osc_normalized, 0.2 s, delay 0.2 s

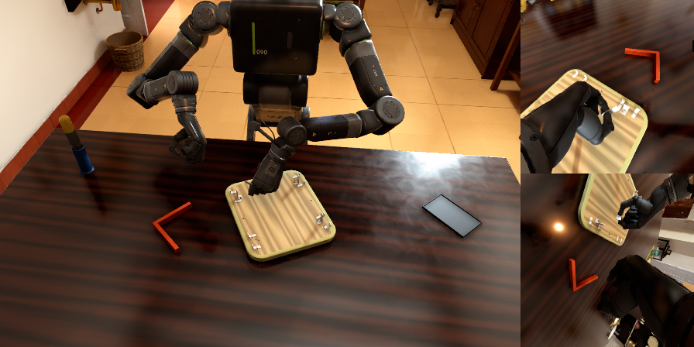R 458 -239 180, 58 -46 -67, 28 89 -37, 9, tips 17 29 107, 18 62 108, 6 43 74, -10 40 66, -21 39 60. L 448 -34 81, -28 -41 -87, -96 17 23, 0, tips 17 -38 106, 19 -51 108, 6 -45 63, -10 -43 56, -22 -42 51. Base. Camera 1298 92 943, -73 -9 -68, -11 99 -1

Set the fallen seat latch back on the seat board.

[-0.004, 0.087, 0.007, 0.080, 0.113, 0.165, 0.99, 0.001, 0.046, -0.013, 0.005, -0.030, -0.014, 0.000, -0.001, -0.010, 0.000, 0.000, -0.008, 0.005, 0.004, -0.008, 0.031, -0.069, 0.129, -0.188, -0.048, -0.074, 1.00, 0.000, 0.000, 0.000, 0.000, 0.000, 0.000, 0.000, 0.000, 0.000, 0.000, 0.000, 0.000, 0.000, 0.000, 0.000, 0.000, 0.000, 0.000]
